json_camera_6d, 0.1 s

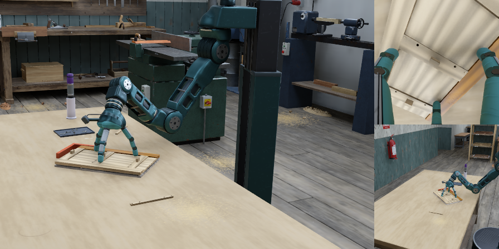R -269 101 1774, -5 98 18, 26 -16 95, 148, tips 0 -84 153, 75 43 151, -75 43 152. Base. Camera 593, 3 -97 -26
{"arm": {"position": [-0.269, 0.101, 1.774], "rotation": [-0.963, -0.099, 0.250, 0.264, -0.163, 0.951], "gripper": 0.148, "thumb": [0.000, -0.084, 0.153], "index": [0.075, 0.043, 0.151], "middle": [-0.075, 0.043, 0.152]}, "base": [0.000, 0.000, 0.000]}

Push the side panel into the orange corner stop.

{"arm": {"position": [-0.269, 0.102, 1.777], "rotation": [-0.963, -0.099, 0.249, 0.263, -0.164, 0.951], "gripper": 0.147, "thumb": [0.000, -0.085, 0.153], "index": [0.073, 0.042, 0.153], "middle": [-0.074, 0.042, 0.152]}, "base": [0.000, 0.000, 0.000]}
